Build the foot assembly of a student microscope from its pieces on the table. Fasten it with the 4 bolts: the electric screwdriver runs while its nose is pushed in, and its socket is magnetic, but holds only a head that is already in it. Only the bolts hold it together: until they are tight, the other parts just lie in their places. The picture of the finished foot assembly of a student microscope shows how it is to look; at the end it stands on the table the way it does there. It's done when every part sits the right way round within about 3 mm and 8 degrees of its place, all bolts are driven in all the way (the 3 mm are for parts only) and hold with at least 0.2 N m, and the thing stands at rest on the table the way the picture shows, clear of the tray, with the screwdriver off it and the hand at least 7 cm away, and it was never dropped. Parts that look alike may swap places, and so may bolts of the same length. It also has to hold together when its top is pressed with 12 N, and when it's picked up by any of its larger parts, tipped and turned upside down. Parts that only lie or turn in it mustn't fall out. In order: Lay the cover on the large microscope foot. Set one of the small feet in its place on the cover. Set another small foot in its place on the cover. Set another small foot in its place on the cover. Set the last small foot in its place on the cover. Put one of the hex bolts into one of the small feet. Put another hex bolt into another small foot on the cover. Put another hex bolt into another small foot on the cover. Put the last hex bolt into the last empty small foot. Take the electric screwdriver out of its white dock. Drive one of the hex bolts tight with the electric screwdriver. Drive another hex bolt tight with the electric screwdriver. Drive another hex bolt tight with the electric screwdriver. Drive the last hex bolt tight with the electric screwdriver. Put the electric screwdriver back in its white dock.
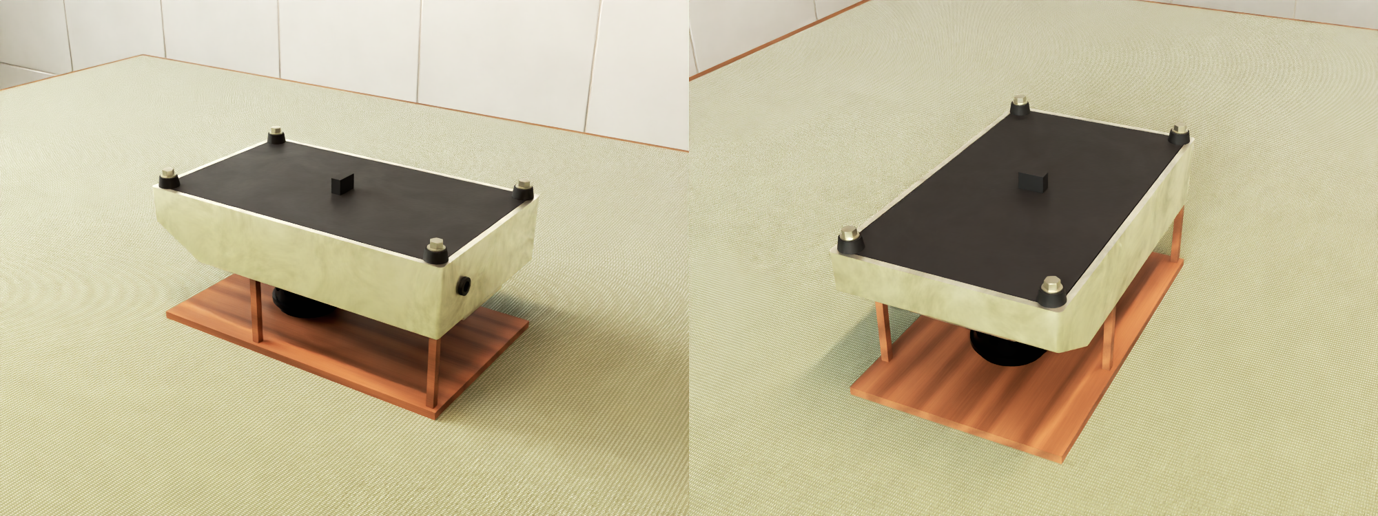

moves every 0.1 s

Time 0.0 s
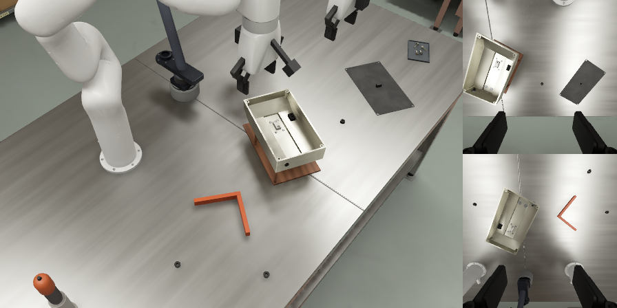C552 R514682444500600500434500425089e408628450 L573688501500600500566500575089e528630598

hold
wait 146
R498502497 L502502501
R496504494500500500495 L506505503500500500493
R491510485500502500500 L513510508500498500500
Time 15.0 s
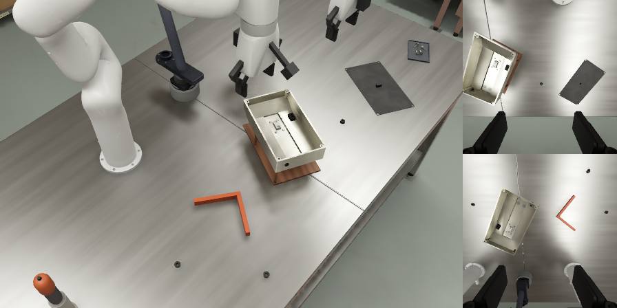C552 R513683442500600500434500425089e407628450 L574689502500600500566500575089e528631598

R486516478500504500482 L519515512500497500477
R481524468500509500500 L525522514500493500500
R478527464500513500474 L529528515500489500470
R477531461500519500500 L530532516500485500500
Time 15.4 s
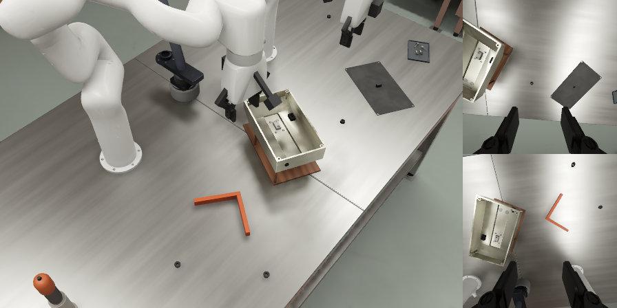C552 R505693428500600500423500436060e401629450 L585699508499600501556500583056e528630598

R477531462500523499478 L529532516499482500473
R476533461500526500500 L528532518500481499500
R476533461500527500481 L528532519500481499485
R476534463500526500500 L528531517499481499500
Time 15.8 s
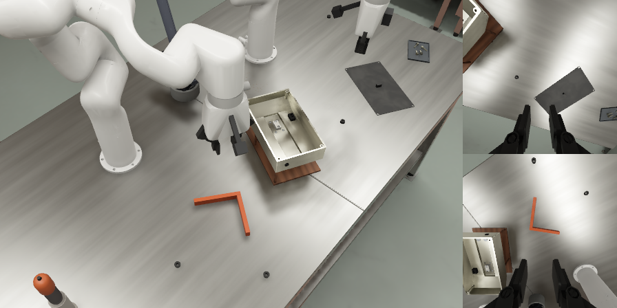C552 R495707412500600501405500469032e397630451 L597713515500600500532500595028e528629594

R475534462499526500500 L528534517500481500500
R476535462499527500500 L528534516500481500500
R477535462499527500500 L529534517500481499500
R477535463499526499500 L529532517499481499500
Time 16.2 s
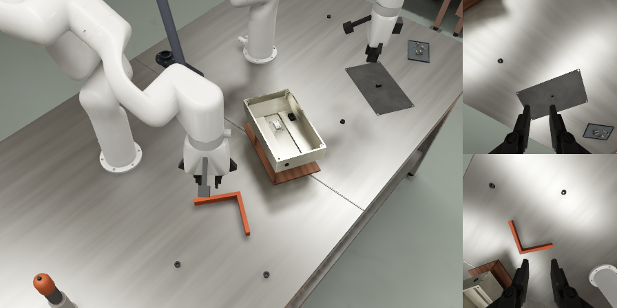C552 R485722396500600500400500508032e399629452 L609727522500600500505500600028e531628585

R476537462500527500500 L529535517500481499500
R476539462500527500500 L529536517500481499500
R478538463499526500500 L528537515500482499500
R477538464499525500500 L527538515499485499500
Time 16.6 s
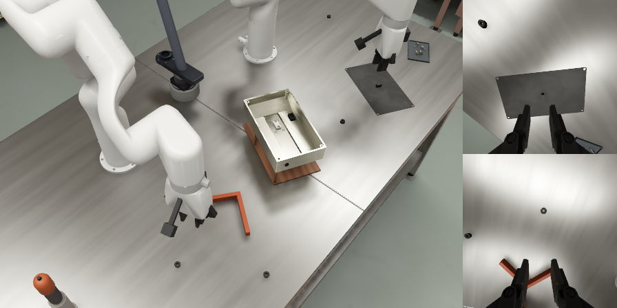C552 R475738380500600501411499545032e409628449 L621742529499600501478499598028e537629571

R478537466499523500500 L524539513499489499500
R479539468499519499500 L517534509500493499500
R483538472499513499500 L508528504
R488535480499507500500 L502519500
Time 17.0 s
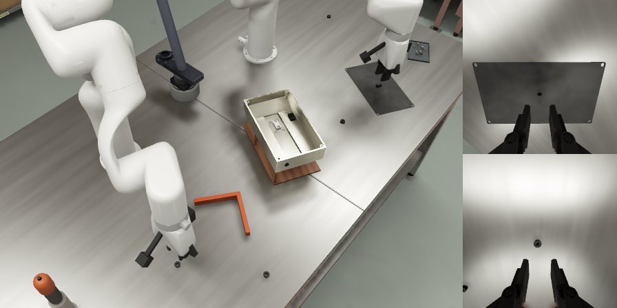C552 R466754368500600501425499566032e424629441 L627755532499600500470499595028e545633557

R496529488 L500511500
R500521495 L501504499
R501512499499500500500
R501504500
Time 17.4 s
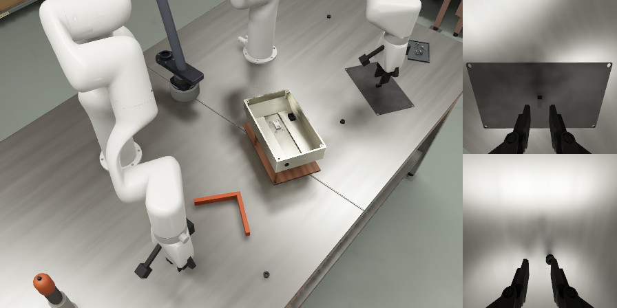C552 R466761366500600500425500567032e433631437 L627757532500600500470500595028e546634555

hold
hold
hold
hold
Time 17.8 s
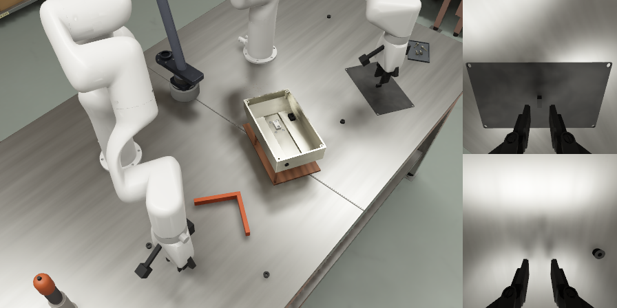C552 R466762366500600500425500566032e434631437 L627757532500600500470500595028e546634555

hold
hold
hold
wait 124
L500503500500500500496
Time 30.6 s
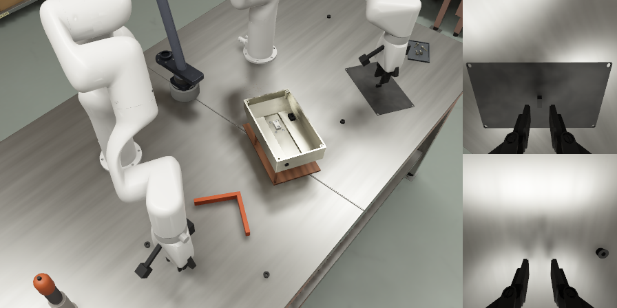C552 R466762366500600500425500566032e434631437 L627757532500600500470500595028e546634555

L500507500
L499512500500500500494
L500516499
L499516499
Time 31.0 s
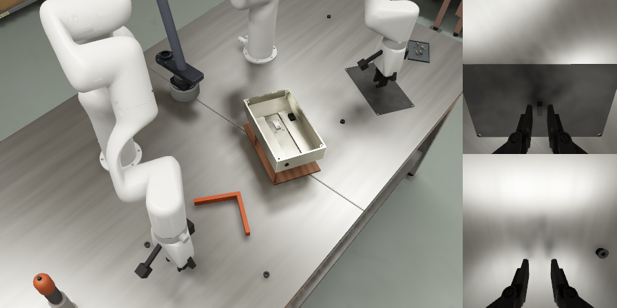C552 R466762366500600500425500566032e433631437 L627763532500600500470500595022e548635552

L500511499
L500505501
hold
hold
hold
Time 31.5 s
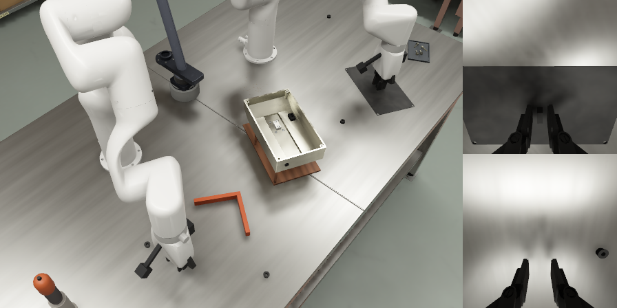C552 R466762366500600500425500566032e433631437 L627765532500600500470500595022e549636551

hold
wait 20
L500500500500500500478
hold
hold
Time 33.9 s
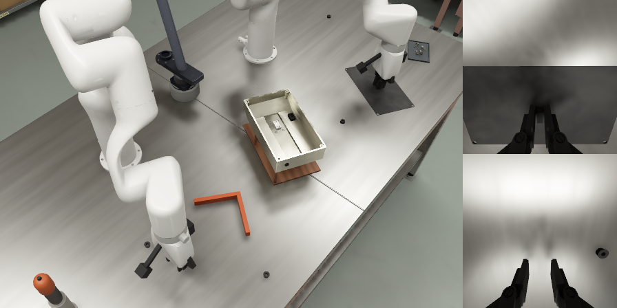C552 R466762366500600500425500566032e433631437 L627765532500600500470500595009e549636551

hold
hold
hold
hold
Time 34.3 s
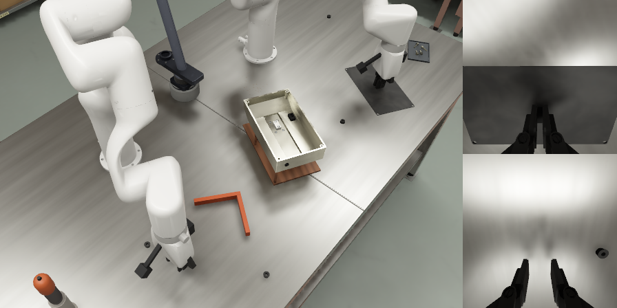C552 R466762366500600500425500566032e434631437 L627765532500600500470500595007e549636551

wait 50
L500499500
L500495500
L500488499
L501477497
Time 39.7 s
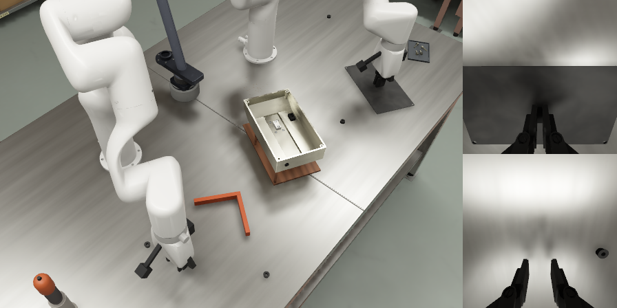C552 R466762366500600500425500566032e433631437 L626762532500600500470500595007e548636552

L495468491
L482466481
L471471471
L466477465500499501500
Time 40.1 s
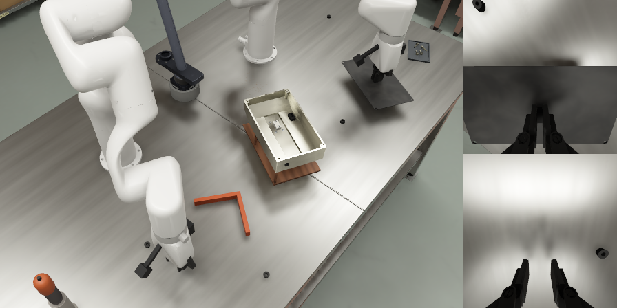C552 R466762366500600500425500566032e433631437 L618750523500600500470500595007e541631561

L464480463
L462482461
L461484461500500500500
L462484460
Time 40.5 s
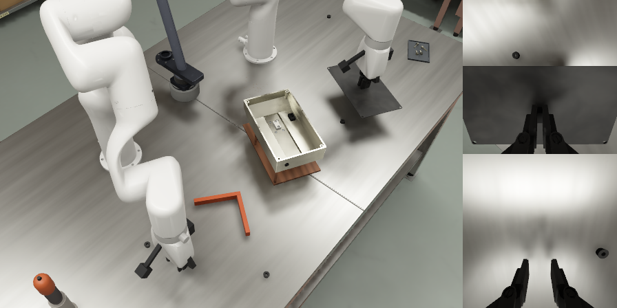C552 R466762366500600500425500566032e434631437 L602743507500600500468500595007e535629568

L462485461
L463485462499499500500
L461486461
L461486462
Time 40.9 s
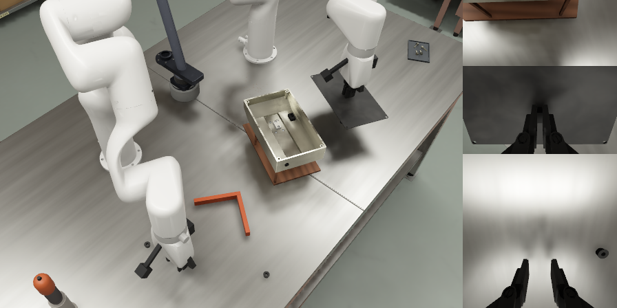C552 R466762366500600500425500566032e433631437 L586738492500600500467500594007e533628570

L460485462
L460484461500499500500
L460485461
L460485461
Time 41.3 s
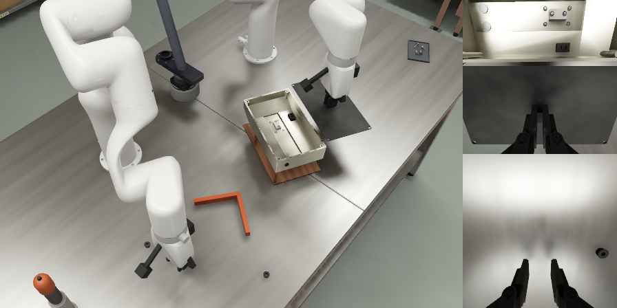C552 R466762366500600500425500566032e434631437 L570732476500600500466500594007e531628566

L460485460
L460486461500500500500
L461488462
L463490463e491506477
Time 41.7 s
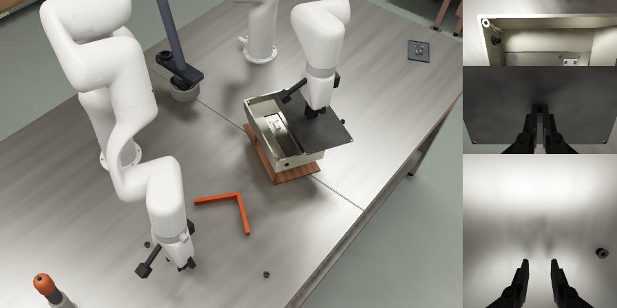C552 R466762366500600500425500566032e433631437 L553727459500600500465500594007e529630558

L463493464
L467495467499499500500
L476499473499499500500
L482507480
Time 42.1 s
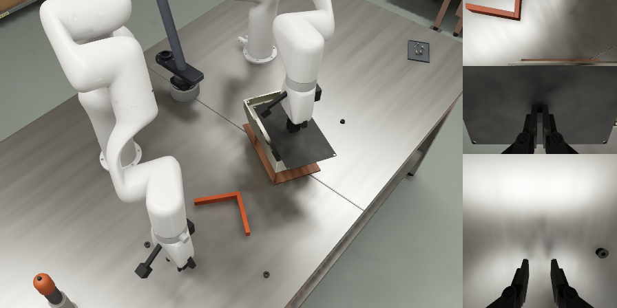C552 R466762366500600500425500566032e433631437 L540727447500600500465500594007e525633548

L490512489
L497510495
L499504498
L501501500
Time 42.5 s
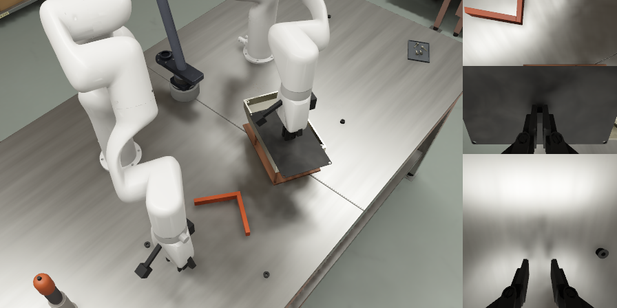C552 R466762366500600500425500566032e433631437 L538731444500600500465500594007e524635545

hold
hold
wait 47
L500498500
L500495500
